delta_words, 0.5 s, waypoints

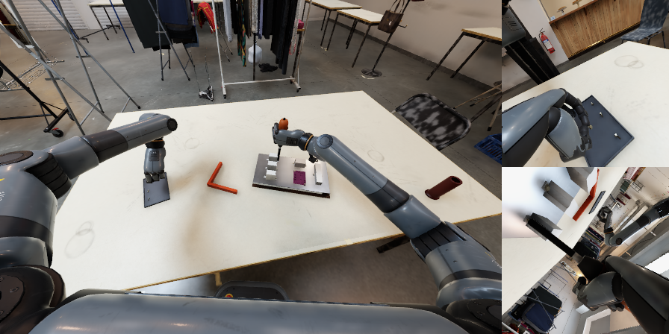R 108 428 569, -22 4 97, -97 3 -22, 0, tips 38 58 105, 24 37 69, 6 36 69, -13 33 63. L -391 556 402, -23 97 0, -23 -5 97, 0, tips 17 -39 107, 24 -50 109, 6 -45 65, -13 -42 58. Base. Camera 601, 0 77 64, 100 0 0

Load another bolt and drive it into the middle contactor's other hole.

R left 1 down 7 away 2 tipaway 0t499502499i499509487m502509489r501511491 L right 45 up 42 away 1 tipaway 5 ccw 9 tipright 3t502497499i500504498m500500500r500500501 B500500500
